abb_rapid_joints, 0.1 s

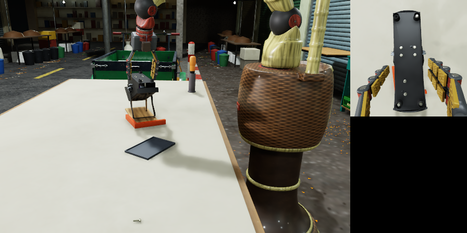R joints -19 28 16 95 -29 44 -71, 631 108 187, 12 -32 -94, -93 -37 0, 88. Torso joints 236. Base. Camera 454 1289 400, 3 -95 -31, -100 -3 1
MoveAbsJ [-19.0,28.0,16.2,95.0,-29.4,43.5,-70.6], vmax, fine, tool0;
g_MoveTo 88.1;
Set_torso [236.3];
Set_base [0.0,0.0,0.0];

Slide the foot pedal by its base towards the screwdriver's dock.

MoveAbsJ [-19.0,28.5,16.7,95.0,-30.0,42.4,-69.7], vmax, fine, tool0;
Set_base [0.0,-0.2,0.0];
